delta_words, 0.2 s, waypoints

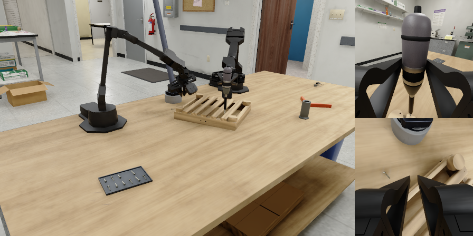R 30 431 1391, 7 87 49, 85 -31 43, 12. L 213 296 1148, -23 -1 -97, -97 0 23, 35. Camera 512, 0 37 93, 100 0 0

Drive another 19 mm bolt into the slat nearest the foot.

R left 23 down 16 tipnear 9 ccw 10 tipright 1 L left 1 down 9 close 10
